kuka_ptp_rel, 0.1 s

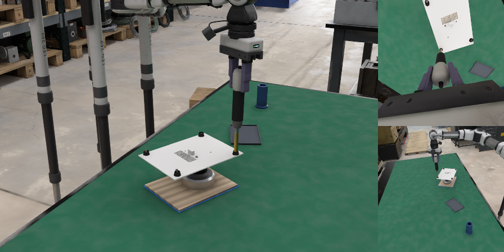R joints 73 101 -88 71 -83 95 118, 736 -384 284, 1 -4 -100, -87 50 -3, 35. Torso joints 678. Base. Camera 1157 -1436 670, -43 81 -40, 88 47 -1

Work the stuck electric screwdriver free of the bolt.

GRIP(24.6)
